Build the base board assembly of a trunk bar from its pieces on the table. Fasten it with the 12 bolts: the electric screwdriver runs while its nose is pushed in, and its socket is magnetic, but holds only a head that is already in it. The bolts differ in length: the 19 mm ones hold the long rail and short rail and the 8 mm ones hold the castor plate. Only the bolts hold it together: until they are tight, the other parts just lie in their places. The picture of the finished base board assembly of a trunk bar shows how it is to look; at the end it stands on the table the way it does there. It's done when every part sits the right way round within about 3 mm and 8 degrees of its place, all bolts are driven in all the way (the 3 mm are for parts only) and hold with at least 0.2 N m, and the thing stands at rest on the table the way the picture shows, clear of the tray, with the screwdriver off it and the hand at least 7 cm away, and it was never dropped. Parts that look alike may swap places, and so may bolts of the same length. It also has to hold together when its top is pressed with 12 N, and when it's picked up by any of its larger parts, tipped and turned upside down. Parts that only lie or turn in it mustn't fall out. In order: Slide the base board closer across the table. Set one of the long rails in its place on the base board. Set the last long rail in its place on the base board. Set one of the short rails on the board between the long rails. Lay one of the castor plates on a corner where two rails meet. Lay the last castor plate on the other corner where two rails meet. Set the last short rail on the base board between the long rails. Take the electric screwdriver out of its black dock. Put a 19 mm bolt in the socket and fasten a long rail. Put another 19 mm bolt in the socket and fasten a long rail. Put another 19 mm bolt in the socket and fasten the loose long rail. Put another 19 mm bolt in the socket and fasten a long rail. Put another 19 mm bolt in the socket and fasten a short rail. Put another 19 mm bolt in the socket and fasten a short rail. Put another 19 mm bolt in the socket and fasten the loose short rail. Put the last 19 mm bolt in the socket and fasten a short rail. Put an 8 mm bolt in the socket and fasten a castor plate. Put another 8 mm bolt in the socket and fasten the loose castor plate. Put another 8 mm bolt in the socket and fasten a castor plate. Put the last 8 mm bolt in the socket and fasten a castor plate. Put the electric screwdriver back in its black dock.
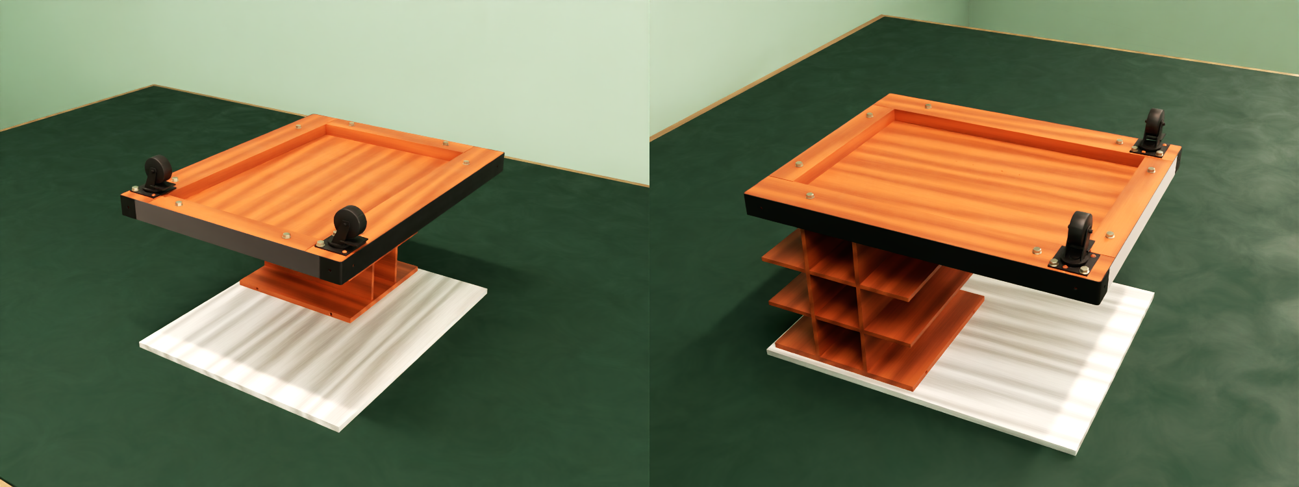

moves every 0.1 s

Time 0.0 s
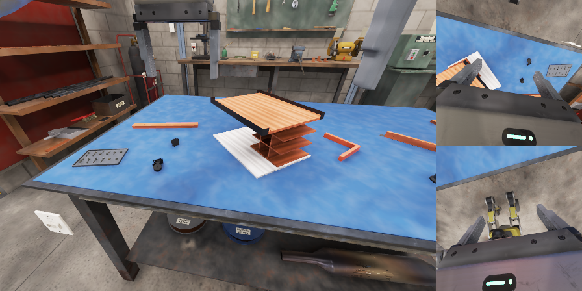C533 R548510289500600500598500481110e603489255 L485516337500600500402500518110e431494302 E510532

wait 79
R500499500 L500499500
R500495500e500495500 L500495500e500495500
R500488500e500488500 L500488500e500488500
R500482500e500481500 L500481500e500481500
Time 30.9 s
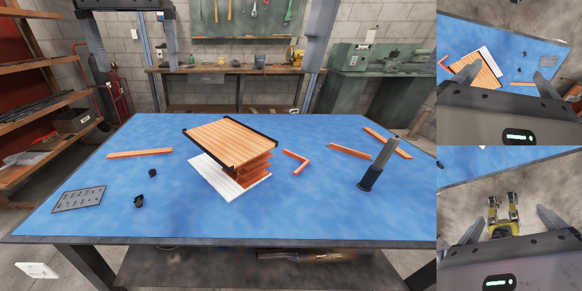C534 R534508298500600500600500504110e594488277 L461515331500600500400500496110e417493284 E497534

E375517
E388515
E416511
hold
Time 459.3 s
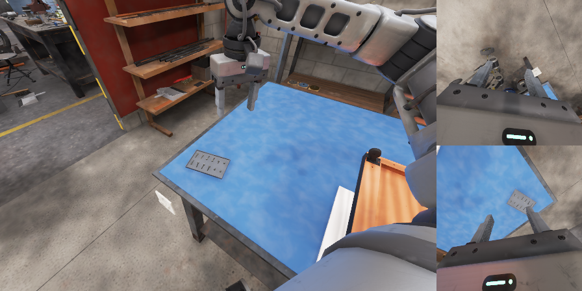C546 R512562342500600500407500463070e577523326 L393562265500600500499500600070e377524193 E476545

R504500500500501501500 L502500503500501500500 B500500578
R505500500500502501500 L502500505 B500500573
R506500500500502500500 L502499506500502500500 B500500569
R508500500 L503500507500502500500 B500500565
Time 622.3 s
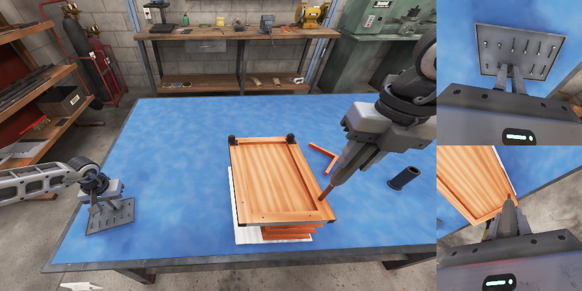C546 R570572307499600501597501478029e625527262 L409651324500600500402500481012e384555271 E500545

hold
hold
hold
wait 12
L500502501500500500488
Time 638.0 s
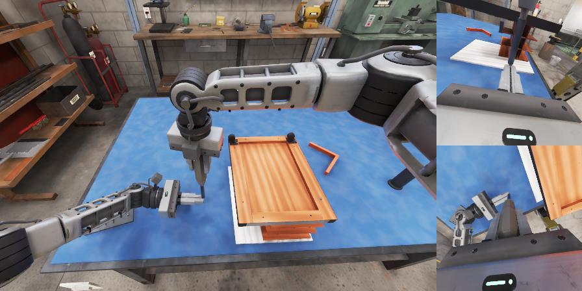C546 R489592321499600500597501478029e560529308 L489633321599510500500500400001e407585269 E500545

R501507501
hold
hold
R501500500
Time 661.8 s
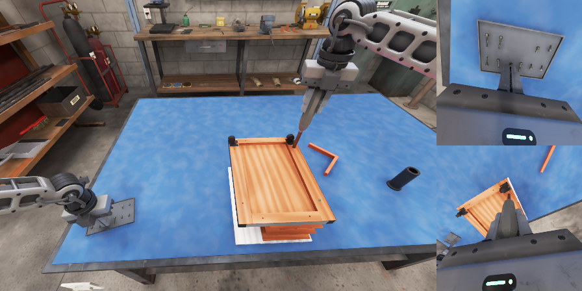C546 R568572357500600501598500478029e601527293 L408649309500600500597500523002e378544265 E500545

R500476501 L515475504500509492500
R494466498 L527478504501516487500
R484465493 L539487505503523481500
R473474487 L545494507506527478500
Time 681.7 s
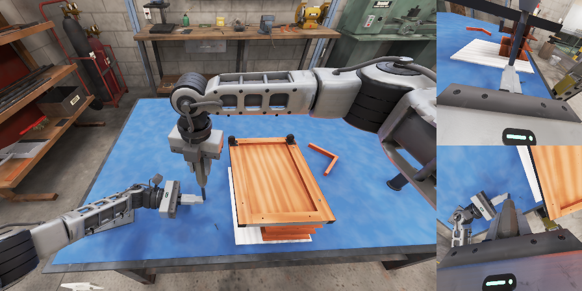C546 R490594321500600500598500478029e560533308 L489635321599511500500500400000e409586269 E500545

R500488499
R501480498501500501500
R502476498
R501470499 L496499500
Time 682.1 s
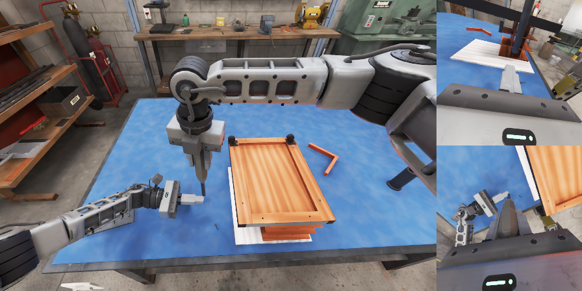C546 R490587320499600501598501478029e561529308 L489634321599510500500500400000e409586269 E500545

R499463500 L489496500499500501500
R498457500 L483496498495499503500
R499454500 L483498495488497508500
R503453500 L488500493482495512500
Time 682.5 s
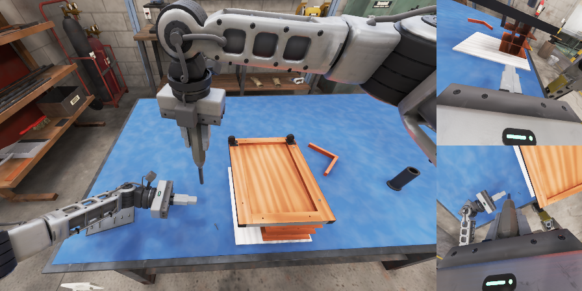C546 R490570320499600500598501478029e561521307 L484633320599516500502491400000e403583267 E500545

R511454500 L496501493478493514500
R522462501 L503502492476492515514
R534476503 L507501492476491515507
R542488504 L508501493477489515500
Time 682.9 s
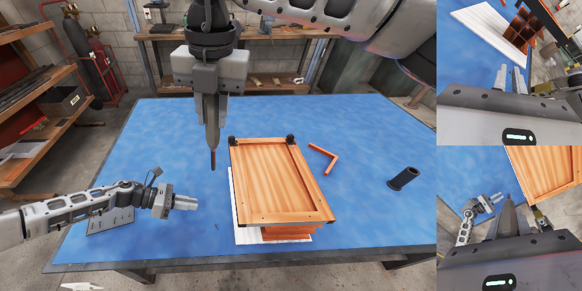C546 R501554321499600501598501478029e568514305 L484634317592540502521458412004e395574269 E500545

R547494506 L509501494478487515500
R548497507e542497487 L510501493478486515500
R547498506 L510502493478485514500e504464534
R546498504 L509502492479484514504
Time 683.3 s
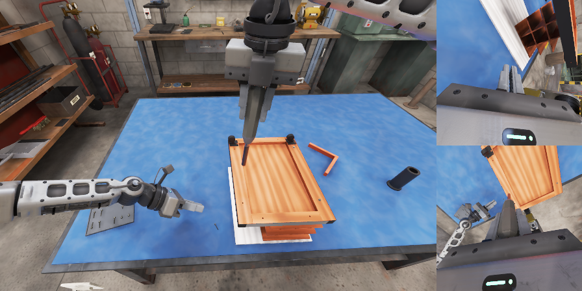C546 R521552323499600501598501478029e585513300 L489634314580560505548441436004e394561279 E500545

R546498504 L507503492481483514500
R542498504 L505502493484484513503
R531499503 L502501495488487510500
R520498502 L501501496492491507500
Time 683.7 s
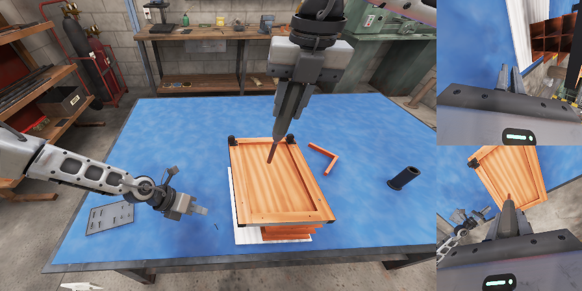C546 R536552324499600500598501478029e598516293 L490635311568573507569440461008e405542296 E500545

R515497501e511496491 L501501496493493505500
R515497501 L501501496494493505500
R516498501e511492490 L502500497495492505500
R514498501 L502500497495493505500e516489508
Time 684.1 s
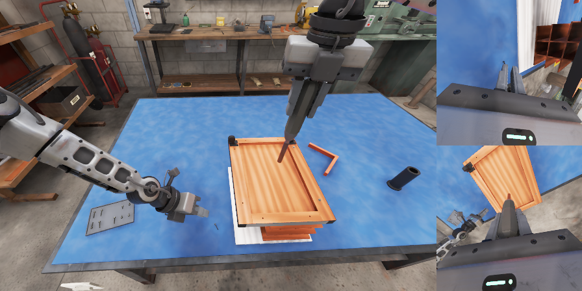C546 R543552325499600501598501478029e603515289 L491635310562578507577442474008e414534302 E500545

R511498501 L502500497495493505500e509495504
R510499501 L502500497495493505500
R510498501 L502500497495492505500e510494504
R511499501 L502501497495492504500
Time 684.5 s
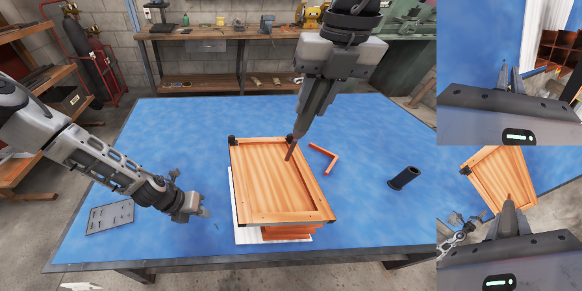C546 R547551325499600500598501478029e606514287 L492635309556583508583446484008e419531304 E500545

R510499501 L502500497495493504500e509496503
R510499501e506498494 L503500497494489507500
R512498501 L506500494491482510500e527488508
R510498501 L507500493490477512503e530490508
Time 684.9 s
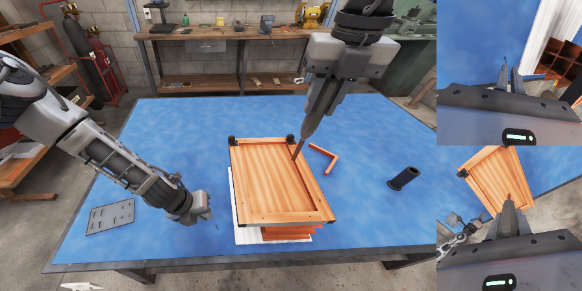C546 R552551326499600501598501478029e608514284 L494635307543590509589456510008e426528306 E500545

R505499501 L506501491490475513500e524498505
L506502492492476513500e516509503
Re500499500 L507506492493478512500e509521502
L507509494495483509500e506524501
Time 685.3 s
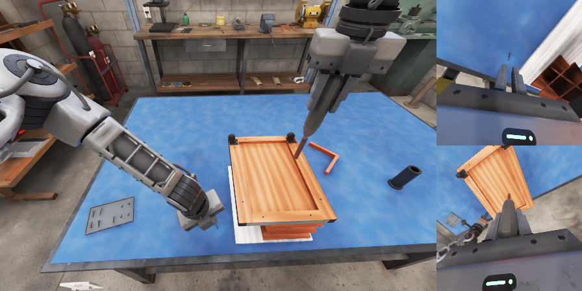C546 R553550326499600501598501478029e608515284 L497636303523597509587475543011e434531308 E500545

L505511497498491505500
L502510499e500515499
R500499500 L501504501500499500500
hold
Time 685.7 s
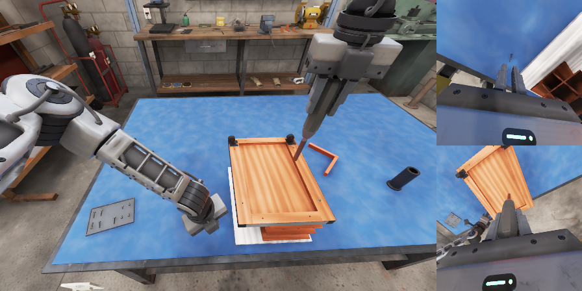C546 R553551326499600500598501478029e609515284 L498640303520598509585478548011e434538308 E500545

hold
hold
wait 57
L500501500
L501507501e498510499
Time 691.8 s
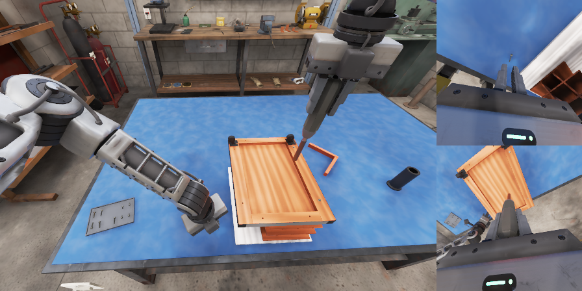C546 R553551326499600501598501478029e609515284 L498641303520598510585478548011e434538308 E500545

L503514502e496521497
L503518504501500500500e495526495
L503517504e495525494
L503514502e496521494
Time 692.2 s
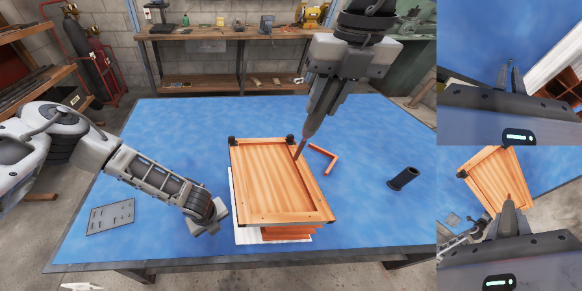C546 R553551326499600501598501478029e609515284 L499648305520597510585478548011e433548306 E500545

L503510501
L502509501e498512496
L502508500
L501505501e497508497
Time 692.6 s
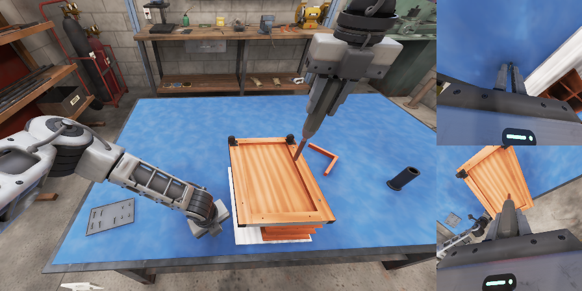C546 R553551326499600500598501478029e609515284 L500651305520597510585478548011e432553304 E500545

hold
L500501500
hold
L500501500500500500496
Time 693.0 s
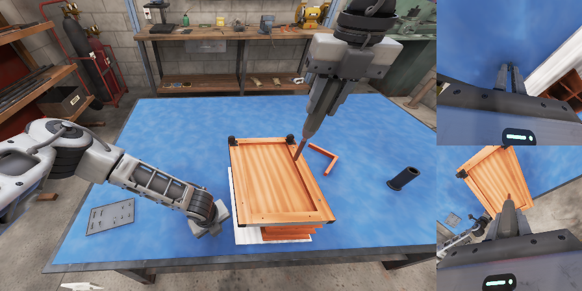C546 R553551326499600500598501478029e609515284 L500651305520597510585478548009e432554304 E500545

hold
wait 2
L499500499
L497501498499500502500
L494501497498500504500
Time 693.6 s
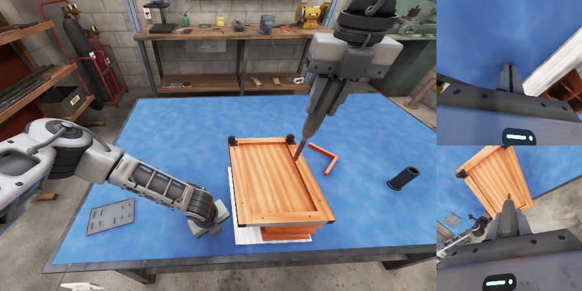C546 R553551326499600500598501478029e609515284 L500651305519598510585479548004e432554304 E500545

L493501497497500505500
L491502496497500505500
L491502496497500506500e501501500
L490502495496500506500
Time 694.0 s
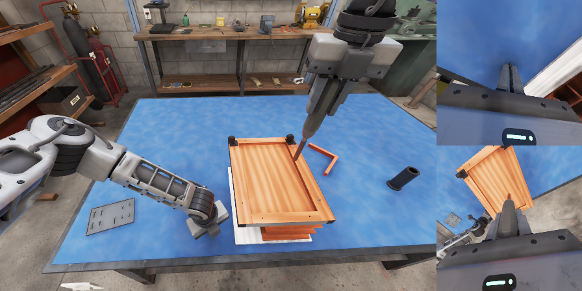C546 R553551326499600501598501478029e609515284 L498651303513599506586485548005e433553305 E500545

L490503496496500506500e499505498
L490503496497500506500
L489504495497500507500
L488504495497500506500
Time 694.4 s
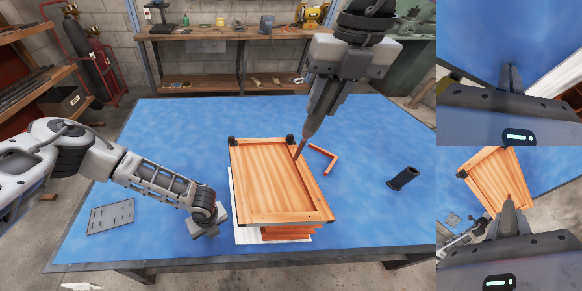C546 R553551326499600501598501478029e609515284 L495651302506600502587494549005e433554305 E500545

L488504497498499505500
L488504498
L488504497
L489504497
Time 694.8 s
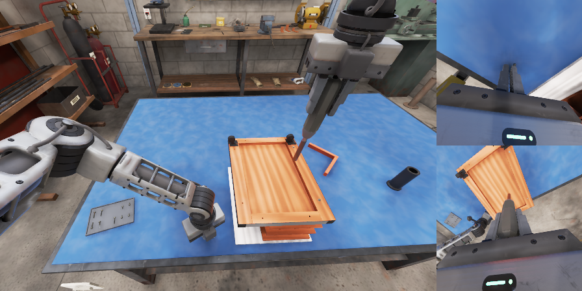C546 R553551326499600501598501478029e609515284 L491651299502600499587499549005e432553304 E500545

L490504497
L491503498
hold
hold
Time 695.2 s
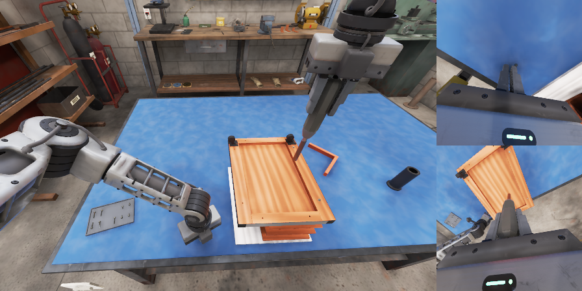C546 R553551326499600501598501478029e609515284 L489651298501600499587499549005e430553304 E500545

hold
hold
hold
hold
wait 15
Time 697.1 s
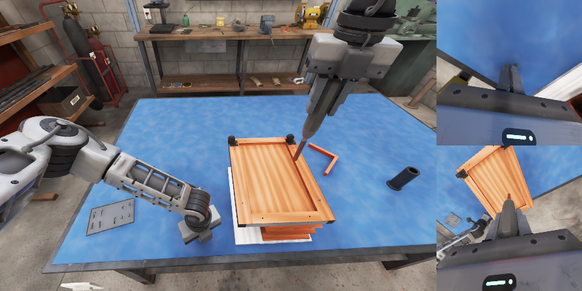C546 R553551326499600501598501478029e609515284 L489651298501600499587499549005e430553304 E500545

hold
hold
hold
hold
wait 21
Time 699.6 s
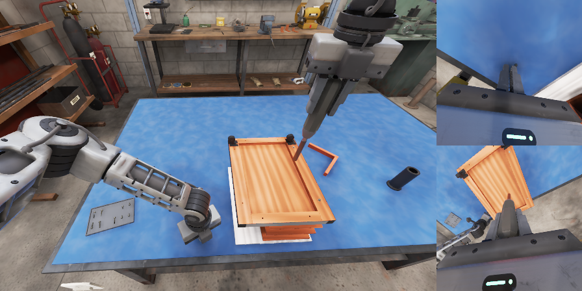C546 R553551326499600501598501478029e609515284 L489651298501600500587499549005e430553304 E500545

hold
hold
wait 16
L498499501
L499495501
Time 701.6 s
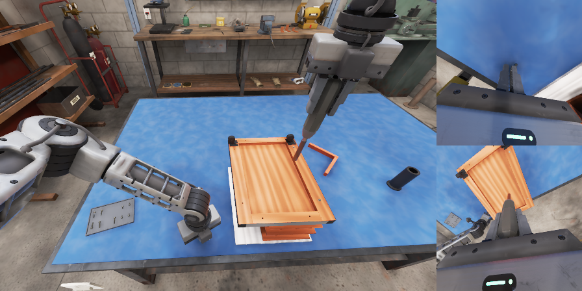C546 R553551326499600500598501478029e609515284 L488651298501600499587500549004e430553304 E500545

L500492501
L502489500500500500505
L503485501
L504481502500500500508
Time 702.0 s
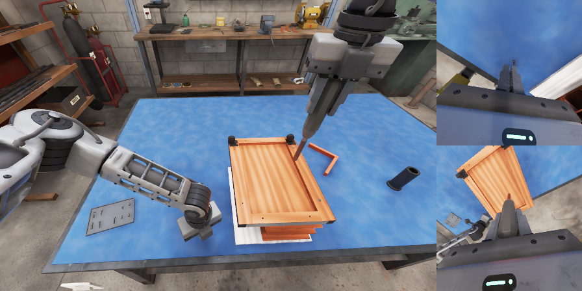C546 R553551326499600500598501478029e609515284 L489645299501600499587500549004e430550305 E500545

L504482503
L503486502
L501493501
L500498500
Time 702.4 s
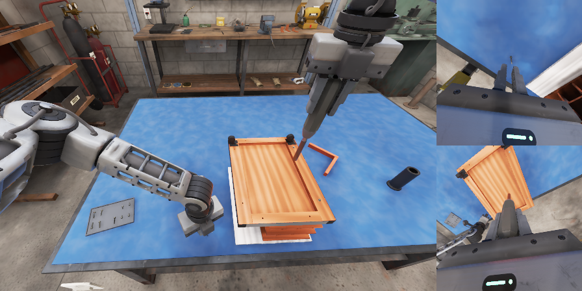C546 R553551326499600500598501478029e609515284 L490641300500600499587500549012e429547305 E500545

hold
hold
L500500500
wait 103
L501503500500496500500
L502509501500488500500
L503514501500481500500
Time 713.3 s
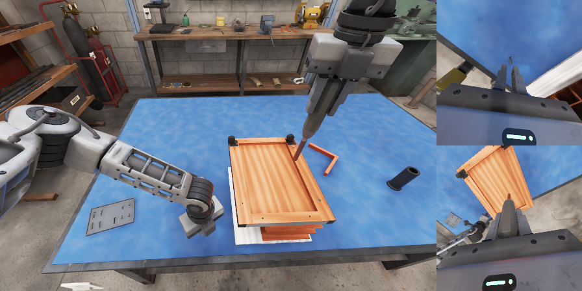C546 R553551326499600501598501478029e609515284 L490642300500600499583500556012e429548305 E500545

L504516500500477500500
L503516499500480500500
L502513500500488500500
L501510500
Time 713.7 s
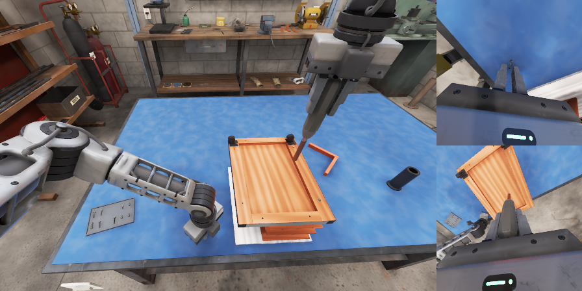C546 R553551326499600500598501478029e609515284 L492649300500600499565500576012e431555303 E500545

L501508501500499500500
L500507500
L499506500
L499504500
